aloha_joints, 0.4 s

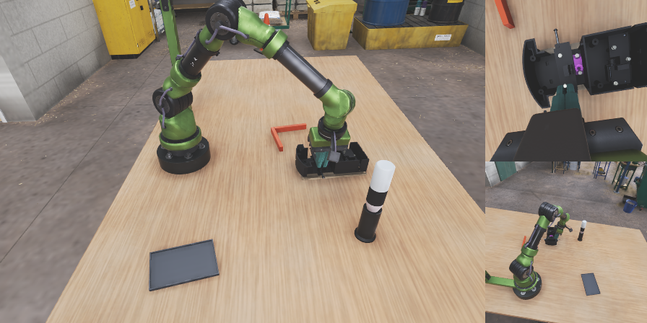R joints 30 38 13 94 -11 67 -138, 426 -99 56, -4 27 -96, 99 11 -1, 5. Camera 260 -793 579, -7 80 -60, 100 5 -5
[0.522, 0.657, 0.235, 1.635, -0.190, 1.162, -2.402, 0.05]

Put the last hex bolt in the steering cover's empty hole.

[0.522, 0.660, 0.235, 1.637, -0.189, 1.156, -2.401, 0.00]
